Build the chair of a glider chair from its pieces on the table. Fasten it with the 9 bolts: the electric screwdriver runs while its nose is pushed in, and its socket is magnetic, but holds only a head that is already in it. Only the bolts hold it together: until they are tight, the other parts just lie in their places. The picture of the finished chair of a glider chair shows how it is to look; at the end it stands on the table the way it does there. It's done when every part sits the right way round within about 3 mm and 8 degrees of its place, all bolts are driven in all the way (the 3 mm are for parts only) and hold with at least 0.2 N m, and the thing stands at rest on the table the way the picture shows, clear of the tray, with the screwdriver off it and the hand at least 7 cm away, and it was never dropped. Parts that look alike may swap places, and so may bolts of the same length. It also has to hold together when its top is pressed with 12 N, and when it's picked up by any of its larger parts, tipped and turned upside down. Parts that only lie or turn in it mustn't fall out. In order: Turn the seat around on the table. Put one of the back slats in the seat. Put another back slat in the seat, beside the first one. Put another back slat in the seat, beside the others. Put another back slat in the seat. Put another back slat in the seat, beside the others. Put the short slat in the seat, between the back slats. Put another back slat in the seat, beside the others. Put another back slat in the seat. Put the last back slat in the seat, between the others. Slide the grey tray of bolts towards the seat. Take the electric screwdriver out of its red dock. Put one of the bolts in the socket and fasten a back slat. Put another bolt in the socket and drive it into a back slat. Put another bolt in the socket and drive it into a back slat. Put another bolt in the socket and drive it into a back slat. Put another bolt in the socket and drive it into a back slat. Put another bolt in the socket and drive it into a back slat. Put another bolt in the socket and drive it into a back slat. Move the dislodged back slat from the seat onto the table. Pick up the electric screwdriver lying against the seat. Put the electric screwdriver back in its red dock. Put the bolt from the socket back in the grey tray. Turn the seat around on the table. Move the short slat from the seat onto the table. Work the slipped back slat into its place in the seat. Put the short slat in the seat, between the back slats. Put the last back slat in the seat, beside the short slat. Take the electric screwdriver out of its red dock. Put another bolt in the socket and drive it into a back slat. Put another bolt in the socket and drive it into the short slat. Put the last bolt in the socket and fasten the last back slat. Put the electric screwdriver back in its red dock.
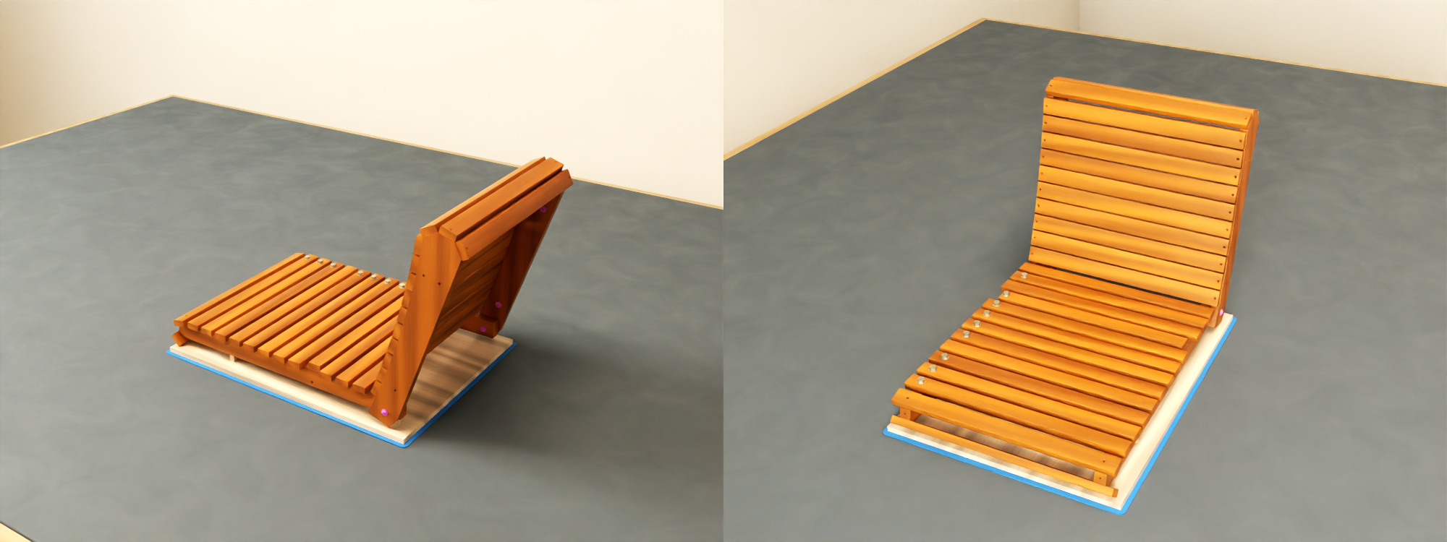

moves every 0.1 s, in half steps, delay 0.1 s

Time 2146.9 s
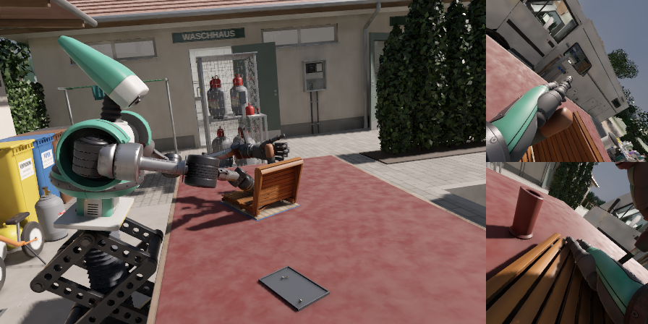C513 R511626590510596527574475562030t557603574i527643597m504653602r482645597l460623585e467559483 L531567572529500404404500471000t564404580i523420605m505416611r487421606l468431591e412585626

Rt498500501
hold
Rt497500501
hold
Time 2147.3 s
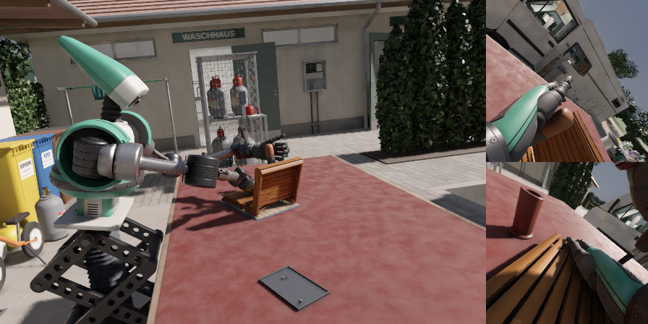C513 R511626590510596527574474562030t556604575i527643597m504653602r482645597l460623585e467559482 L531567572529500404404500471000t564404580i523420605m505416611r487421606l468431591e412585626

Rt499501500
Rt498501500
Rt500501500
hold
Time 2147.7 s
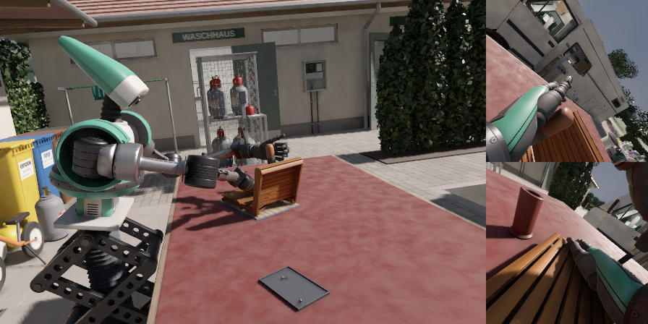C513 R511626589510596528574474562029t555604574i527643597m504653602r482645597l460623585e467559482 L531567572529500404404500471000t564404580i523420605m505416611r487421606l468431591e412585626

hold
Rt496501501
Rt497501501
hold
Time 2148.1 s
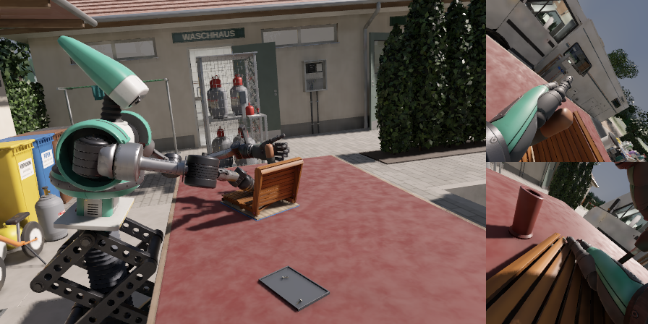C513 R511626590510596527574475562029t556604574i527643597m504653602r482645597l460623585e467559483 L531567572529500404404500471000t564404580i523420605m505416611r487421606l468431591e412585626

Rt499500501
Rt499499501
Rt502499501
Rt500499501
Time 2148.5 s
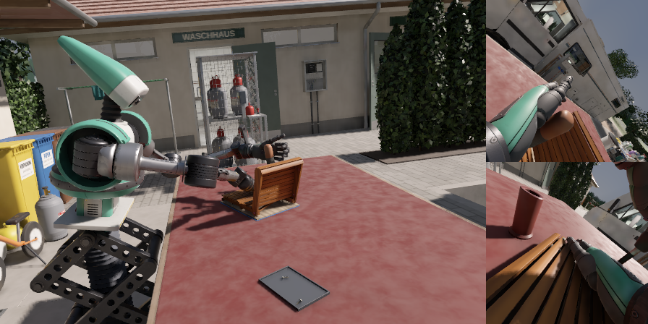C513 R511626589510596527574475562029t556604574i527643597m504653602r482645597l460623585e467559483 L531567572529500404404500471000t564404580i523420605m505416611r487421606l468431591e412585626

hold
Rt499500500
hold
hold
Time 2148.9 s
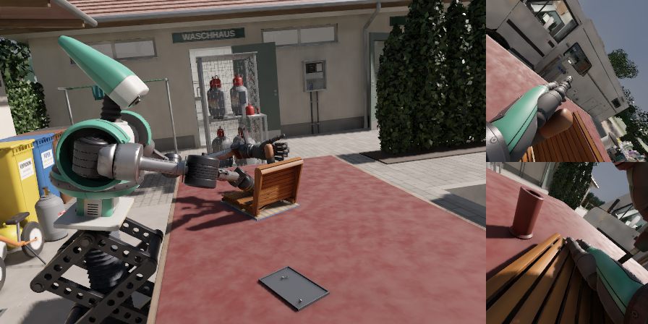C513 R511626590510596527574474562030t557603574i527643597m504653602r482645597l460623585e467559483 L531567572529500404404500471000t564404580i523420605m505416611r487421606l468431591e412585626

hold
Rt502500500
Rt497501501
Rt499500501
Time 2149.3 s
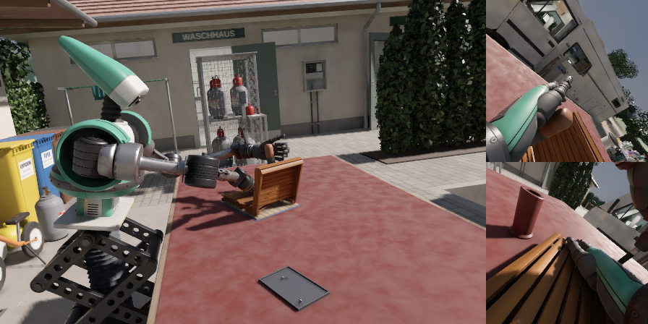C513 R511626590510596527574475562030t557603574i527643597m504653602r482645597l460623585e467559483 L531567572529500404404500471000t564404580i523420605m505416611r487421606l468431591e412585626

Rt497501501
hold
Rt499500500
hold
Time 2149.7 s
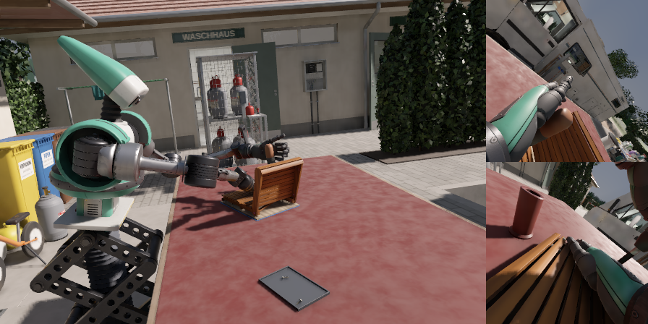C513 R511626590510596527574475562029t556604574i527643597m504653602r482645597l460623585e467559483 L531567572529500404404500471000t564404580i523420605m505416611r487421606l468431591e412585626

hold
hold
Rt500500501
Rt499500501
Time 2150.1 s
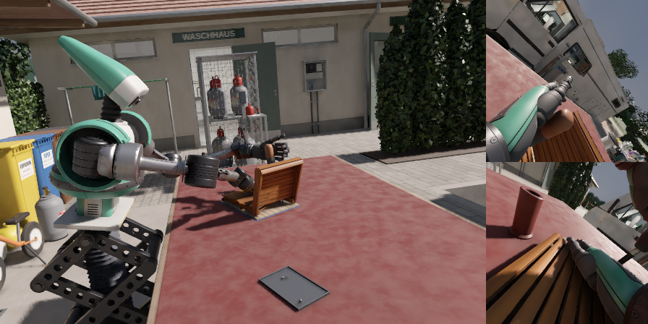C513 R511626589510596527574474562029t555604574i527643597m504653602r482645597l460623585e467559483 L531567572529500404404500471000t564404580i523420605m505416611r487421606l468431591e412585626

hold
Rt499500501
hold
hold
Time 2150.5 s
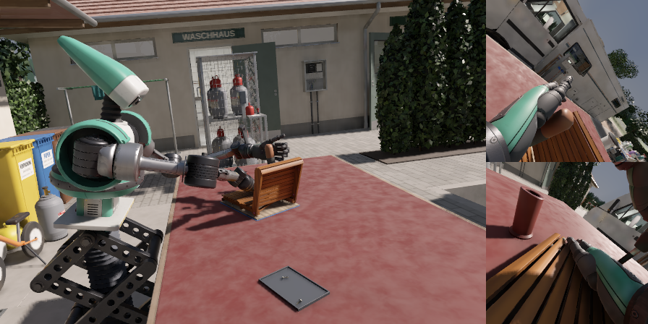C513 R511626589510596527574474562029t556604574i527643597m504653602r482645597l460623585e467559483 L531567572529500404404500471000t564404580i523420605m505416611r487421606l468431591e412585626

hold
Rt500499500
hold
Rt499500500
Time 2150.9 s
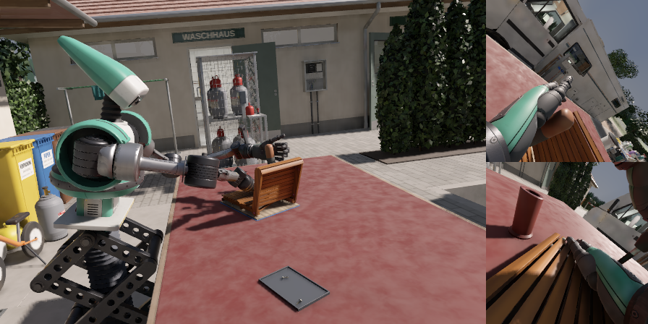C513 R511626589510596528574474562029t556604574i527643597m504653602r482645597l460623585e467560483 L531567572529500404404500471000t564404580i523420605m505416611r487421606l468431591e412585626

Rt501499501
Rt503499501
Rt498500501
hold
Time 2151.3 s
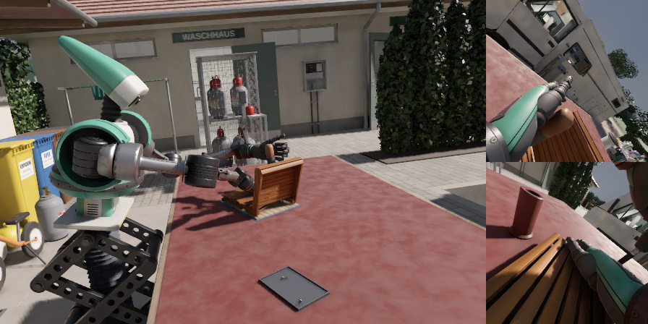C513 R511626589510596527574475562030t558603574i527643597m504653602r482645597l460623585e467559483 L531567572529500404404500471000t564404580i523420605m505416611r487421606l468431591e412585626

Rt497501500 L499498490497502501500
L499498480493504503500
Rt502500500 L494498472493504503500
Rt499500501 L490498475i500505496m500506496r500506496l501505496
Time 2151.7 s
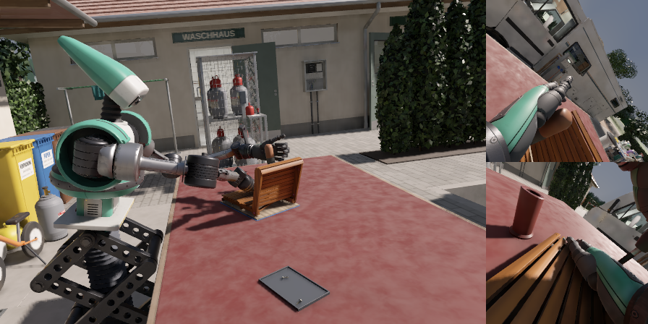C513 R511626590510596527574474562030t556604574i527643597m504653602r482645597l460623585e467559483 L530567570527499404404499473000t564404580i523420605m505416611r487421606l468431591e412585625

L488500482i500506496r500507495
L486500488t499500500m500506496
L486500496i500504498m500505498r500504498l500503498
Rt499500500 L487500498t498499500i500505498m500505497r500505497l500503498
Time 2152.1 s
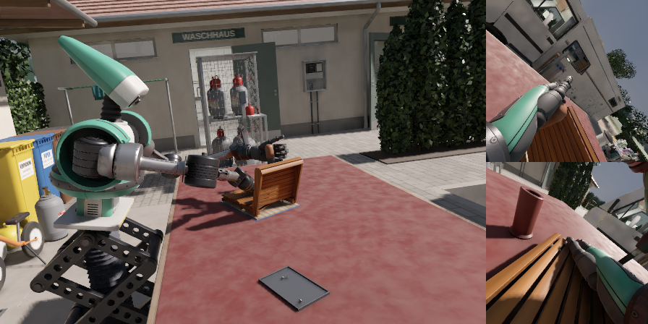C513 R511626590510596527574475562030t556604574i527643597m504653602r482645597l460623585e467559483 L528567566527497404404498473000t564404580i523425601m505422607r487428601l469436587e411585626

Lt501501500i500504500m500504500r500503500l500503500
Rt498501501 Lr500502500l500502500
Rt500500501
Li500505496m500506496r500506496l501504496
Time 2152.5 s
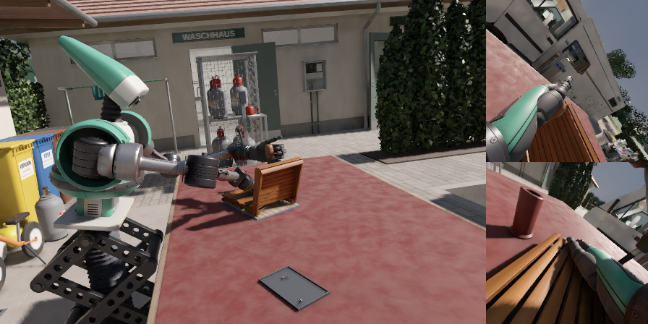C513 R511626590510596527574474562029t556604574i527643597m504653602r482645597l460623585e467559483 L526567566527497404404498473000t564404580i523429600m505427606r487432600l469439587e410585627

Rt499500501 Li500503498m500503498r500503498l501502498
Rt499500501 Lt499499500i500503498m500504497r500503498l500502498
Rt500500501 Lt498498500i499503497m500504497r501503497l500502498
Lt496498499i499504497r501504497
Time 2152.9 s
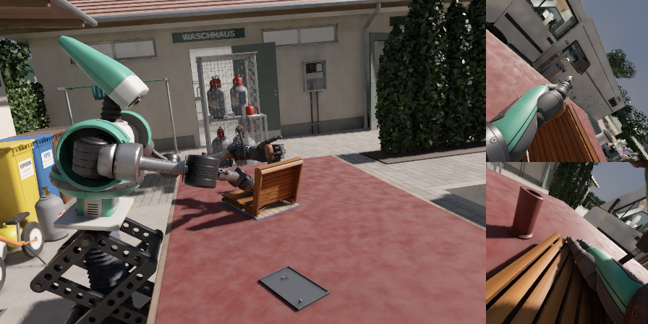C513 R511626590510596527574475562030t557604574i527643597m504653602r482645597l460623585e467559483 L527567566527497404404498473000t565405580i523433598m505431603r487436598l470441585e410585627

Lt495498499i500504496m500505496r500504496
Rt498500501 Lt497499500i500504496m500504496r500504496l500502498
L503500499500500500500t497499500i500504496m500504496r500504496l500502498
Lt497498500i500503496m500504496r500503497
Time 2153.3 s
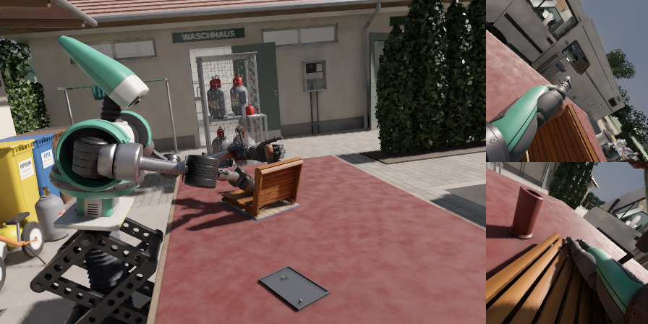C513 R511626589510596527574474562030t556604574i527643597m504653602r482645597l460623585e467559483 L527567566527497404404498474000t561403579i522438593m505437598r488440593l470443583e410585626

L507500497i500502498r500502498
L508500498i500502497m500503497r500502498
L511502498m500502497r500502498
L511500498i500502497m500502497r500502498
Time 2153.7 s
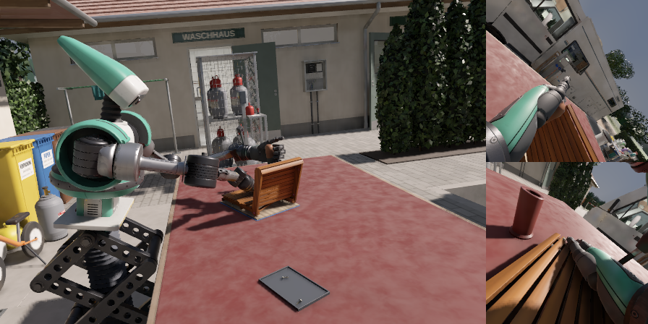C513 R511626590510596527574474562030t556604574i527643597m504653602r482645597l460623585e467559483 L528567565526497404404498474000t558401579i522441589m505441594r488444590l470444582e411586625

L511500498t501501500i500502497m500502497r500502498l500501498
L508500498t499500500m500502497r500502498
Rt499501500 Lt501501500i500502497m500502497r500502498
Lm500502497r500502498
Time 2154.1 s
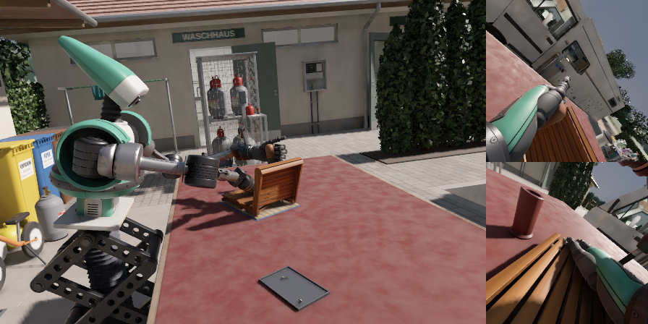C513 R511626590510596527574475562030t556604574i527643597m504653602r482645597l460623585e467559483 L530567566527497404404498473000t559402579i522444586m505443590r488446587l470445581e413585625

L501502498t502501500i500502497m500502497r500502498l501501498
Rt501499501 Li500502497m500502497r500502498
Rt501499501 Lt503502501m500502497r500502498l500501499
Rt500499501 Lt504502501i500501497m500502497r500501498
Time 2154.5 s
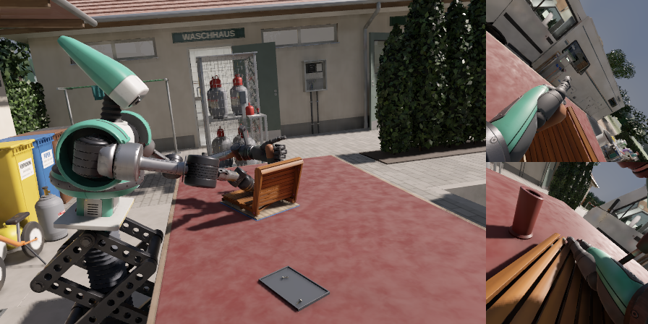C513 R511626590510596527574475562029t556604574i527643597m504653602r482645597l460623585e467559483 L530567565526497404404498474000t561403579i522446582m505446586r488449585l470445580e413586624

Lt503501501i500501497m500502497r500501497l500501499
Lm500501497r500501497
Rt499500500 Lt499500500i500501497m500501497
Lm500501497r500502496l500501498
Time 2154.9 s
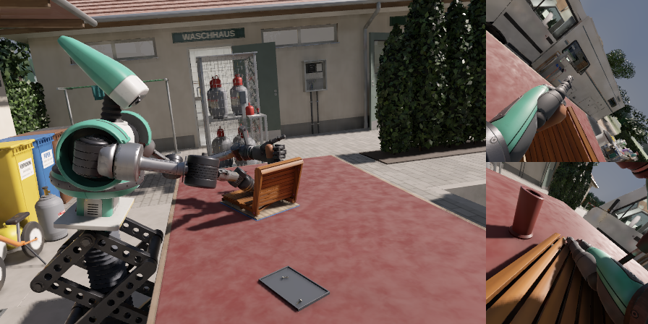C513 R511626590510596528574474562030t557604574i527643597m504653602r482645597l460623584e467559483 L530567565526497404404498474000t566404579i522447580m505448583r488450583l470446581e413586624

Lm500501497
Lt499500500i500501497m500501497
R498500499 Lm500501497r500501497l500501499
Rt497501501 Lt497498500m500501497
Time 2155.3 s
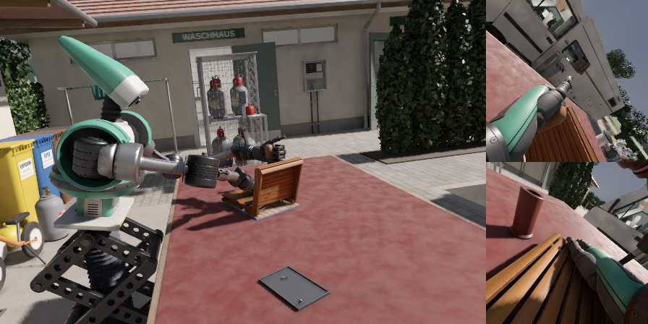C513 R511626590510596527574475562030t556604574i527643597m504653602r482645597l460623585e467559483 L530567565526497404404498474000t564404579i522448577m505449580r488451581l470446579e413586624

Li500501497m500501497
Rt501499501 Lr500501498l500501499
Rt500500501 Lm500501497r500501498
L498500499t500500501i500501497r500501497l500501499
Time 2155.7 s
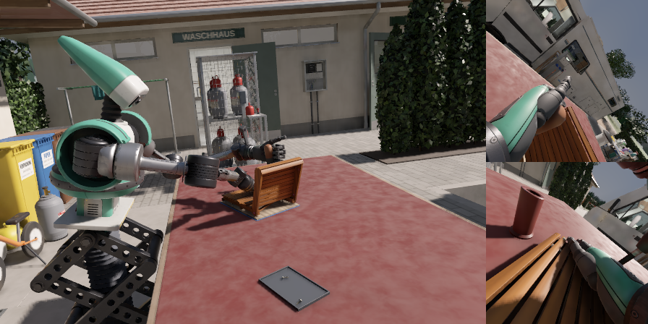C513 R511626590510596527574475562029t555604574i527643597m504653602r482645597l460623585e467559483 L530567565526497404403498474000t562402579i522448575m505450578r488452579l470447578e413586624

Lt502501501m500501497
Lt503502501i500501497r500501498l500501499
Lt500501500m500501496
Lt500501500i500501497r500501497
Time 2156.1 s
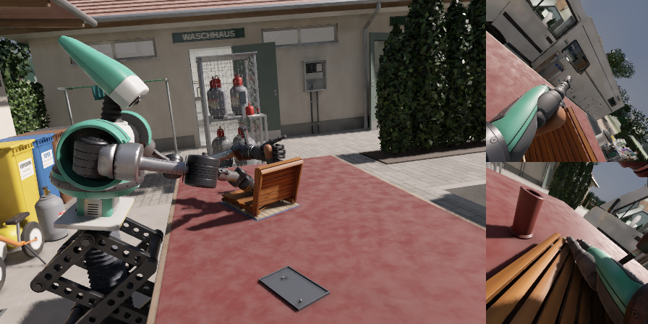C513 R511626589510596527574475562029t556604574i527643597m504653602r482645597l460623585e467559482 L530567565526497403403498474000t563403579i522449573m505450576r488452577l470448577e413585624

Lt499500500l501501499
hold
Li500500497m500501497l500501499
Lm500500497r500501497l500501499
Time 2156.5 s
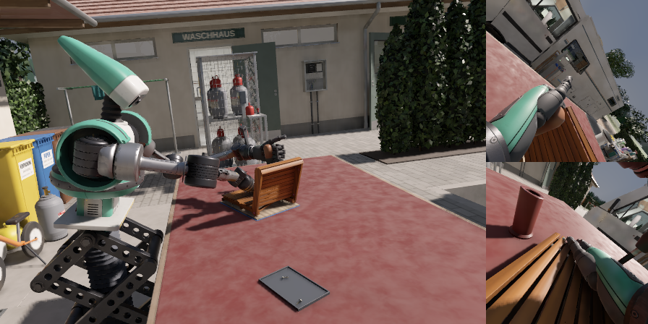C513 R511626589510596527574475562029t556604574i527643597m504653602r482645597l460623585e467559482 L530567565526497403403498475000t563404579i522449570m505451575r488453576l471449576e414586624

hold
Lt498499500i500500498
Lt497499500m500501497
Rt498500501 Li501500497m500501496
